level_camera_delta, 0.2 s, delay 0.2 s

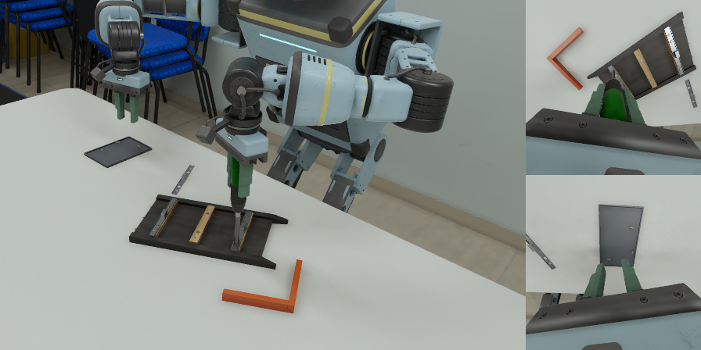R -302 599 1294, 0 100 0, -92 0 39, 30. L -4 538 886, 1 100 0, -53 0 85, 31. Base. Camera 1461, 4 50 87, 100 -8 0

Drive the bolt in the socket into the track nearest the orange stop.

R500500500500500500499 L500500500500500501469 B500500500
